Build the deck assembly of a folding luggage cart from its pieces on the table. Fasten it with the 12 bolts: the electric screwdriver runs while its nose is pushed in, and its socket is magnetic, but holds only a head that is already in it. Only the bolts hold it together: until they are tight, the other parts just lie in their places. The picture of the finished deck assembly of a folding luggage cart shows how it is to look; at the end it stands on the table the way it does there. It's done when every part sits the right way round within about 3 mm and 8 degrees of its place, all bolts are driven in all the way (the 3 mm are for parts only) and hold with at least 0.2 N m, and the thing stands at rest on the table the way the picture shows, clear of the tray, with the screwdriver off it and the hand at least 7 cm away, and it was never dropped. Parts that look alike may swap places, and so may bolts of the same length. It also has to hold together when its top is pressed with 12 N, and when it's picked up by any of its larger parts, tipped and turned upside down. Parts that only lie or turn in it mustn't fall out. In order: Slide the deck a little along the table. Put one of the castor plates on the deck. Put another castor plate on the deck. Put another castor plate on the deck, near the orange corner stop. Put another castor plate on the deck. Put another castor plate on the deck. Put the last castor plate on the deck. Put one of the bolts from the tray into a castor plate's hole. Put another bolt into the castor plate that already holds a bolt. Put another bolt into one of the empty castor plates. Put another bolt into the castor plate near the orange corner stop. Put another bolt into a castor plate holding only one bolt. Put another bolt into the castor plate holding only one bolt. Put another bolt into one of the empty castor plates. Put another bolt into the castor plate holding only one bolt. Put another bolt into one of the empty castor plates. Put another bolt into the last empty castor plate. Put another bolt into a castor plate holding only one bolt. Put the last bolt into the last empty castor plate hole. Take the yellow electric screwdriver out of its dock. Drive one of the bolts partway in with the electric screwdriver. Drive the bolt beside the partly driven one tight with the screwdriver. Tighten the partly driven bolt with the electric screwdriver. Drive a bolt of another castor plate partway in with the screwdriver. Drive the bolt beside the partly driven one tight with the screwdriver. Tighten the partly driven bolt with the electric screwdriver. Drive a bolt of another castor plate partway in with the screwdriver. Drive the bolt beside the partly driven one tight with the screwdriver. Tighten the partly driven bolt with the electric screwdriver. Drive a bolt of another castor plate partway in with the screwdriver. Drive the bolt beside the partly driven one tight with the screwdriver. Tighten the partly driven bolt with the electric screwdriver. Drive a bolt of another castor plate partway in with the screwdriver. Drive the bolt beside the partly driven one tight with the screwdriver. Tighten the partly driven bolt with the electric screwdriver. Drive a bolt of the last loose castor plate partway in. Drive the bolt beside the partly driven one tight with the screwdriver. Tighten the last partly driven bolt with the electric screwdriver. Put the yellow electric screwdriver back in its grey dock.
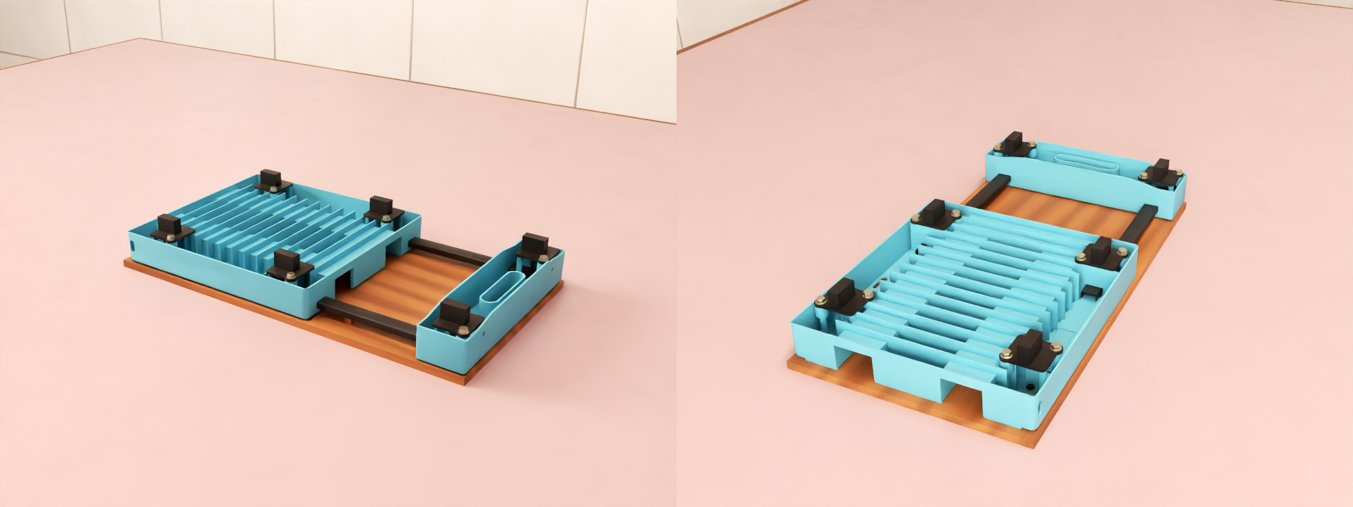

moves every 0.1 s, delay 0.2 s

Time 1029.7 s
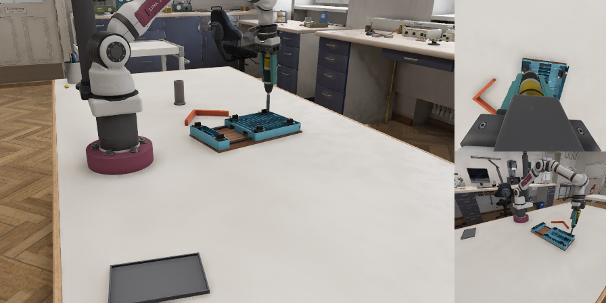C521 R535567578509599506557500418034

hold
R501503498502500501500
R502502497503500502500
R503502496504500503500
R504503494505500504500
R505503493506500504500
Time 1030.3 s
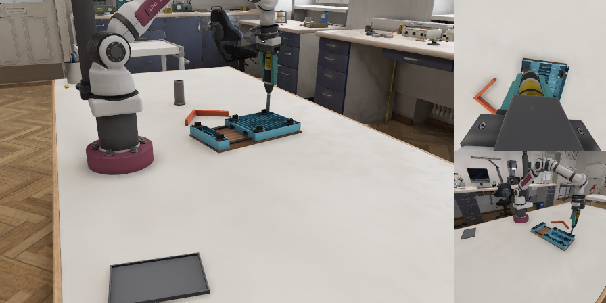C521 R535567577507599508557503418034

R505503492506501504500
R505503492506501504500
R505503492506500504500
R505503492505500504500
R505503493505500503500
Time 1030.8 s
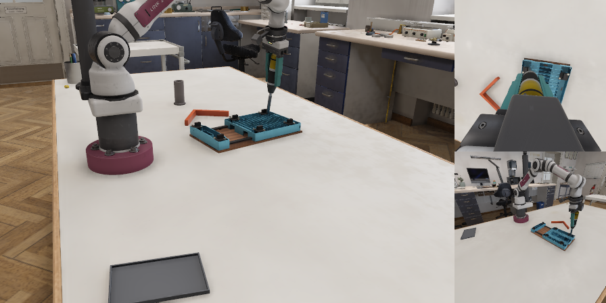C521 R537567574499598521556518419034

R505504493505500503500
R505504493505500503500
R505504493505501503500
R504504493504501503500
R505504493504500502500
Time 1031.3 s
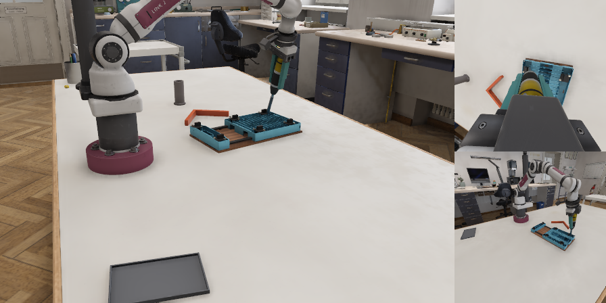C521 R539567571491594533555532423034

R504504493504500502500
R504504494503500502500
R504504494503500502500
R503502496502500501500
R502500498
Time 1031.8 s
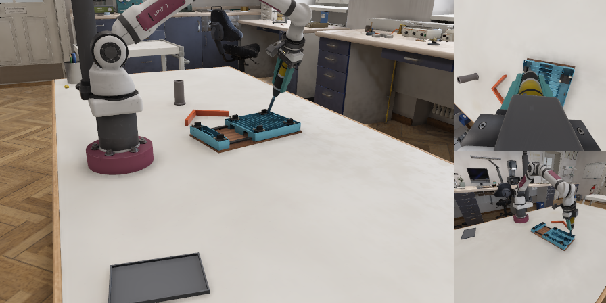C521 R541568568484589543552545427034

R500497500
R499494501
R498489503498500499500
R496485505495500497500
R491485505492500495500
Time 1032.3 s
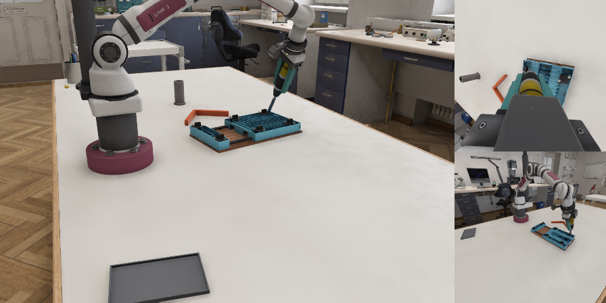C521 R542568567484588545551546428034

R484487503490500493500
R476491499489500493500
R469493495488500493500
R463495491488500493500
R460496489488500493500
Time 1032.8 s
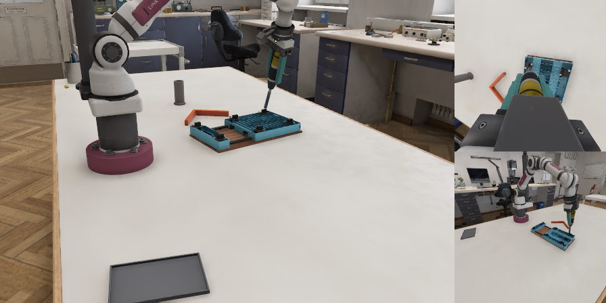C521 R535562568493595531555529422033

R461497489489499494500
R465497491490499495500
R473498494492500496500
R482499496494500497500
R491500498
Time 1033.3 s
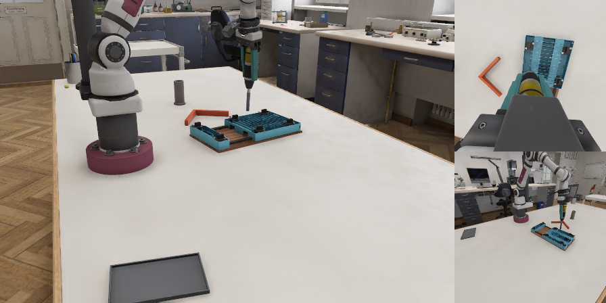C521 R516560564506599512557506418034

hold
hold
hold
hold
hold
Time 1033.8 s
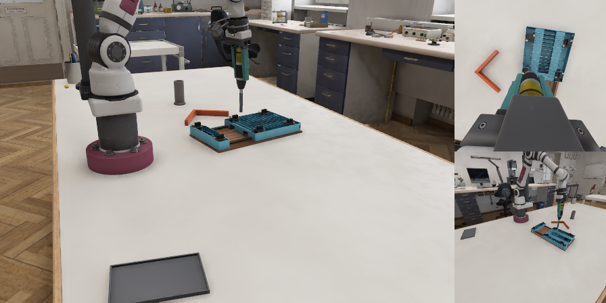C521 R511560563509599507557500418034

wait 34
R498500499499500500500
R497502497
R496503497
R496504497
R497504498
R499505500
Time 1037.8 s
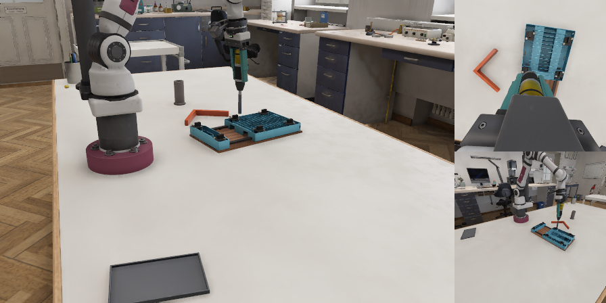C521 R510562562509599506557500418034

R500505500
R500504500
R500503500
R499502500
R498501499
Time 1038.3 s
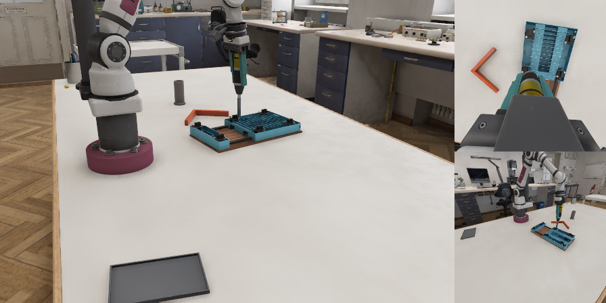C521 R510564561509599506557500418034

R498500499
R497500498
R497501498
R496502498500500500500
R494502497501500499500
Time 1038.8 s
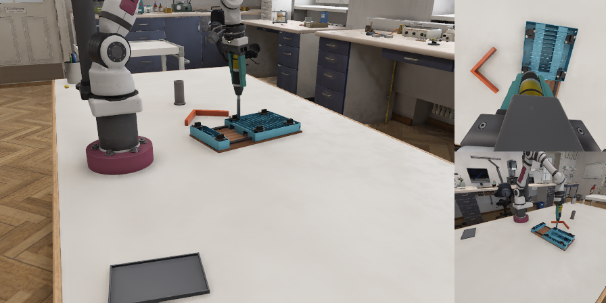C521 R509565561510599506557500418034

R492503495503500496500
R490503494505500494500
R489503493505500493500
R490504494504500494500
R494504496502500497500
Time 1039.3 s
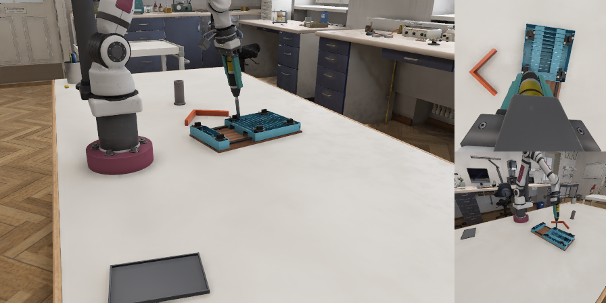C521 R506565559521597514557499418034

R497504498
R498502499
R497500498
hold
hold
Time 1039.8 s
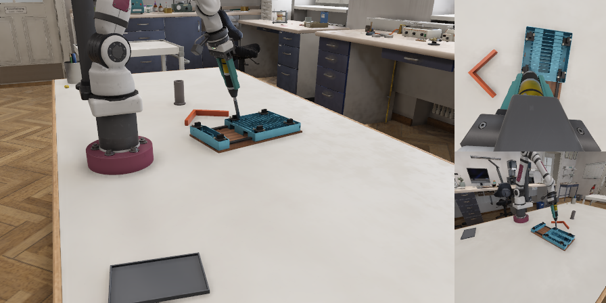C521 R504566558528594518557499418034

hold
hold
hold
hold
R499502499
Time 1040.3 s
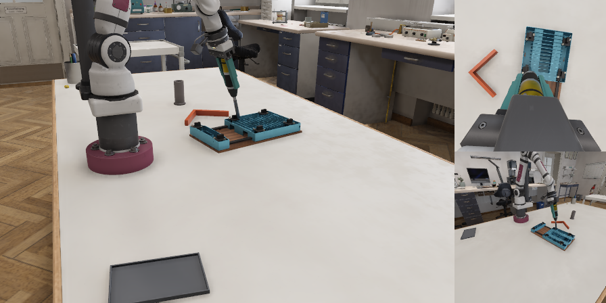C521 R504565558528594518557499418034

R500501500498500504500
R502501501497500505500
R504501503496501506500
R506501503495501507500
R507501504495500508500
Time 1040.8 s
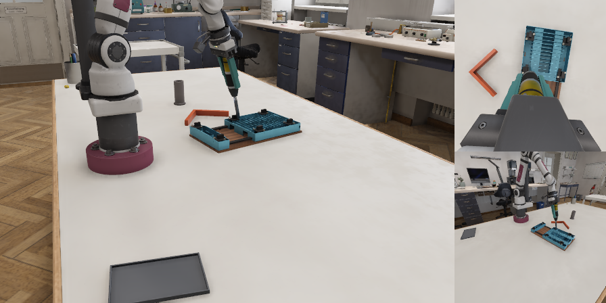C521 R505565559525596516557499418034

R508501504495500508500
R508501504495500508500
R507501504495500506500
R504501502497500503500
hold
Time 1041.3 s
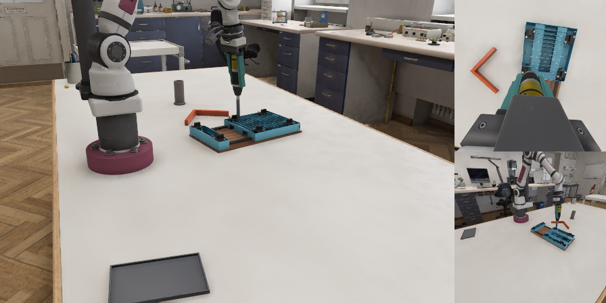C521 R509565561510599507557500418034

R501503500
R501504500
hold
R500503500
R500501500
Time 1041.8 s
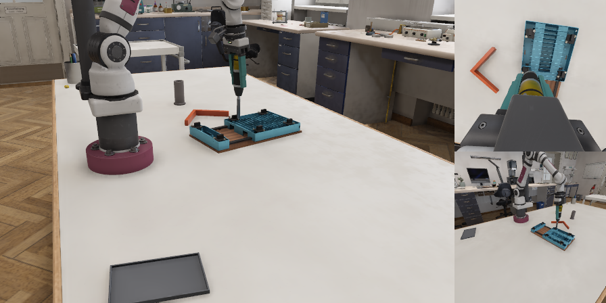C521 R509566561509599506557500418034

R501499500
hold
hold
hold
hold
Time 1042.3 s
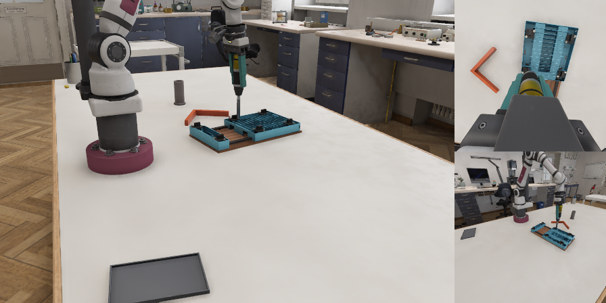C521 R509565561509599506557500418034

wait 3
R500503500
R500504500
R501504500
hold
hold
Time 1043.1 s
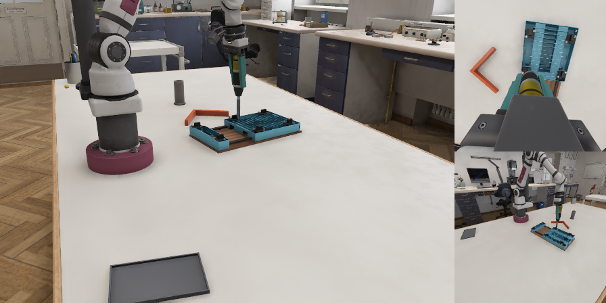C521 R509566561509599506557500418034

hold
hold
hold
hold
R500501500
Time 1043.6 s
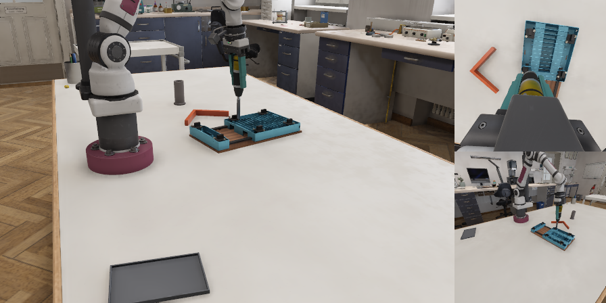C521 R509566561509599506557500418034

R500498500
hold
R501500500
hold
hold
